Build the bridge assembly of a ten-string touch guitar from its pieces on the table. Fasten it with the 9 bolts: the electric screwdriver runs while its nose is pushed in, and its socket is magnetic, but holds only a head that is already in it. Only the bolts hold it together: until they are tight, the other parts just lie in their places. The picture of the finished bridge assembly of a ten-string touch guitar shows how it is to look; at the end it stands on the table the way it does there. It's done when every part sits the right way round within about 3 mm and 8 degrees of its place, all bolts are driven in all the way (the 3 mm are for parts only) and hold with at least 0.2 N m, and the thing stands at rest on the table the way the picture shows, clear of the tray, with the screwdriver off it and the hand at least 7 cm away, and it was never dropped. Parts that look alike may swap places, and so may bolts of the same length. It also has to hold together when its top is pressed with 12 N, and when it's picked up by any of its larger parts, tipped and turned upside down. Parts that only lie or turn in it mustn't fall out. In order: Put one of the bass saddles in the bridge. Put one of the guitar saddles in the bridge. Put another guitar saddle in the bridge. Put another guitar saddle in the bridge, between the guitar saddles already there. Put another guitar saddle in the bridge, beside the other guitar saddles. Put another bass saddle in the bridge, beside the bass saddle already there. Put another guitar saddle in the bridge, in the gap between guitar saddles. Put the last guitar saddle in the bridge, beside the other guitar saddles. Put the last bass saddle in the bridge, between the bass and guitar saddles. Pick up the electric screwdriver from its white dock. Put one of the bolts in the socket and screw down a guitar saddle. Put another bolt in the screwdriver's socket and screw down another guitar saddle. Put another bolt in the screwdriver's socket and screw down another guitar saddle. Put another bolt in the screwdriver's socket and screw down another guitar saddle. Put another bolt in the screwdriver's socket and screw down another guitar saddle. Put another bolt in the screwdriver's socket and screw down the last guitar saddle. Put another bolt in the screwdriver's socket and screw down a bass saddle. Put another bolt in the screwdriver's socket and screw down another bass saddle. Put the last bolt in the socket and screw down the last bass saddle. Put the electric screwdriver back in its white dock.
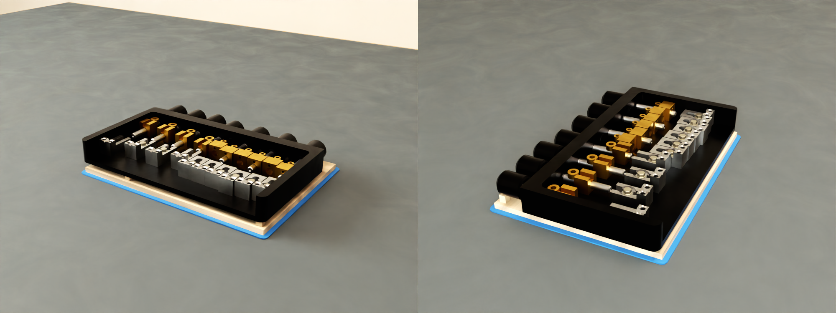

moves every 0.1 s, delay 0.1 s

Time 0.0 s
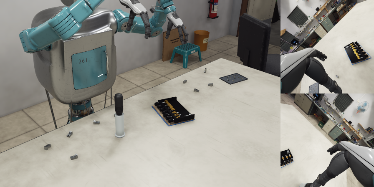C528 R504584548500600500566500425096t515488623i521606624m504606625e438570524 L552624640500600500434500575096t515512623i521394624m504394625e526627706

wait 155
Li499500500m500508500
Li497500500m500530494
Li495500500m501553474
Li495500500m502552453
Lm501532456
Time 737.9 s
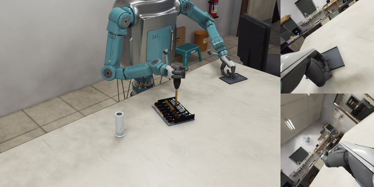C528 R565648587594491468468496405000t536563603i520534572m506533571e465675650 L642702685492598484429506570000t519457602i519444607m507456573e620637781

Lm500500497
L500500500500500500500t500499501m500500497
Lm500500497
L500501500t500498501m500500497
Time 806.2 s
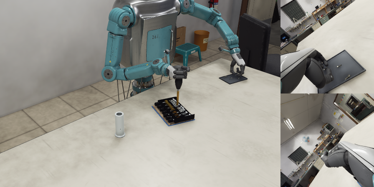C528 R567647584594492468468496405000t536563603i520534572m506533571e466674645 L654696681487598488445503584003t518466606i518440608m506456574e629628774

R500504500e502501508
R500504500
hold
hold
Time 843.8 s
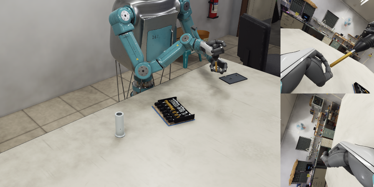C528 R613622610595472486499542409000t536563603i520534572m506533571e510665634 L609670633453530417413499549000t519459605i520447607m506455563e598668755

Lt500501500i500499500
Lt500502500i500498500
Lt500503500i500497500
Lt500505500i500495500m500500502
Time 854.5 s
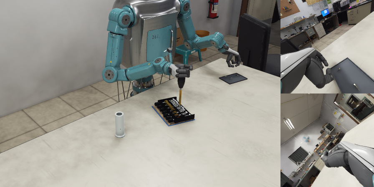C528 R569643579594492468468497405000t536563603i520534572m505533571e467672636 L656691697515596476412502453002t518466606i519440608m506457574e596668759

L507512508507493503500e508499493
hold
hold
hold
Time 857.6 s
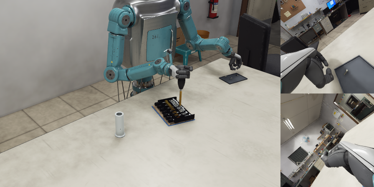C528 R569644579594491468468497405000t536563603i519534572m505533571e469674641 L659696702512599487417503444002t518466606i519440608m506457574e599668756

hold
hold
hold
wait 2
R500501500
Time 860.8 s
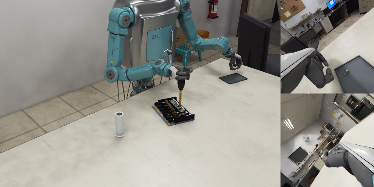C528 R569646580594491468468497405000t536563603i519534572m505533571e469674643 L659696702512599487417503444002t518466606i519440608m506457574e599668756

R498500504
R498500502
R498500500
R499499499
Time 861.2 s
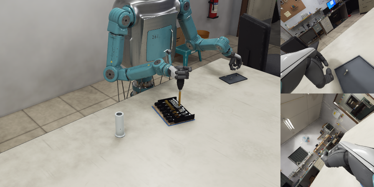C528 R568646581594491468468497405000t536563603i519534572m505534571e468674644 L659696702512599487417503444002t518466606i519440608m506457574e599668756

R500499498
R500500498
hold
R500502500
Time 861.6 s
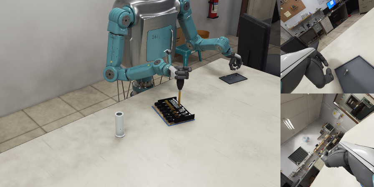C528 R568646580594491468468497405000t536563603i519534572m505533571e468674644 L659696702512599487417503444002t518466606i519440608m506457574e599668756

R500503500
R500503500500500501500
hold
hold
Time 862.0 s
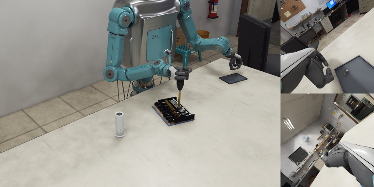C528 R568646580594491468468497405000t536563603i520534572m505533571e468674644 L659696702512598487417503444002t518466606i519440608m506457574e599668756

hold
hold
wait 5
R499500499
R499498499
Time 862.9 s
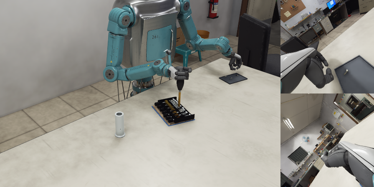C528 R568646580594492468468497405000t536563603i520534572m506533571e468674644 L659696702512599487417503444002t518466606i519440608m506457574e599668756

hold
hold
R501500501
R501502500
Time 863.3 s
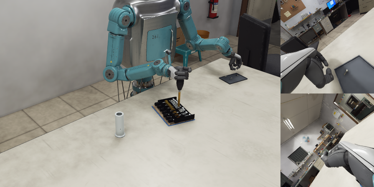C528 R568646580594492468468497405000t536563603i519534572m505533571e468674644 L659696702512599487417503444002t518466606i519440608m506457574e599668756

hold
hold
hold
hold
hold
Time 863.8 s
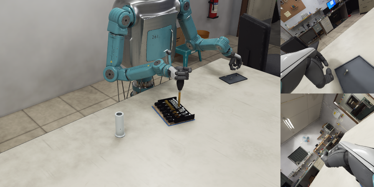C528 R568646580594492468468497405000t536563603i520534572m505533571e468674644 L659696702512599487417503444002t518466606i519440608m506457574e599668756

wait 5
R500499501
R499498501
hold
R500498500
R500500499
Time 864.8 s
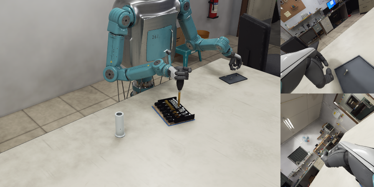C528 R568646580594492468468497405000t536563603i519534572m505533571e468674644 L659696702512599487417503444002t518466606i519440608m506457574e599668756

R500501499
R500501500
hold
hold
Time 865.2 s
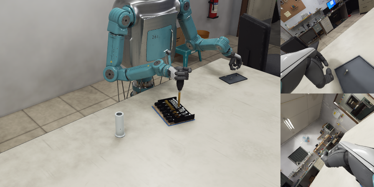C528 R568646580594492468468497405000t536563603i519534572m505533571e468674644 L659696702512598487417503444002t518466606i519440608m506457574e599668756

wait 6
R500501500
R500502500
R500503500
R500505500
R500505500
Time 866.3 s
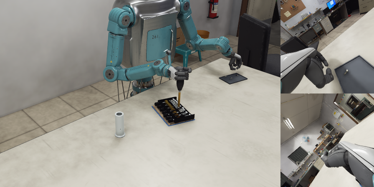C528 R568647580594492468468496405000t536563603i520534572m505533571e468674644 L659696702512598487417503444002t518466606i519440608m506457574e599668756

R500504500i502510485
hold
hold
hold
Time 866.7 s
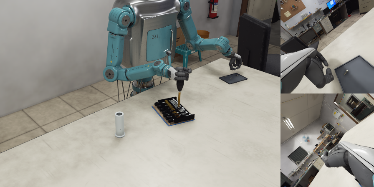C528 R568647580594493468468496405000t536563603i520535572m506534571e468674644 L659696702512598487417503444002t518466606i519440608m506457574e599668756

hold
R500502500
R500500500
R500498500
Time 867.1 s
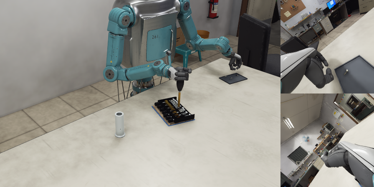C528 R568647580594493468468496405000t536563603i520534572m506534571e468674644 L659696702512599487417503444002t518466606i519440608m506457574e599668756

hold
R499499500
hold
hold
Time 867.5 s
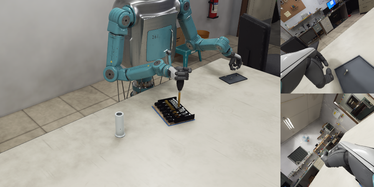C528 R568647580594492468468497405000t536563603i520534572m505534571e468674644 L659696702512599487417503444002t518466606i519440608m506457574e599668756

hold
hold
R501501499
R501504499500500500500e504503509
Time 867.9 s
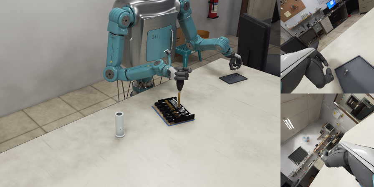C528 R568647580594492468468497405000t536563603i519534572m505534571e468674645 L659696702512599487417503444002t518466606i519440608m506457574e599668756

R500505499
R500506500
R500505500
hold
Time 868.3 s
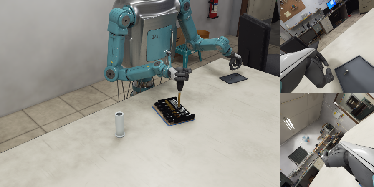C528 R568648580594492468468496405000t536563603i520535572m506533571e469675647 L659696702512598487417503444002t518466606i519440608m506457574e599668756

hold
hold
hold
R500504500
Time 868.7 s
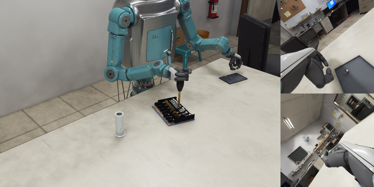C528 R568648580594492468468496405000t536563603i520535572m506534571e469675647 L659696702512598487417503444002t518466606i519440608m506457574e599668756

Ri502510484
hold
hold
hold
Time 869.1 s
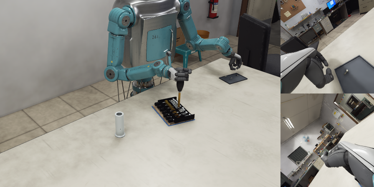C528 R568648580594493468468496405000t536563603i520534572m506534571e469675647 L659696702512598487417503444002t518466606i519440608m506457574e599668756

hold
hold
R500504499
hold
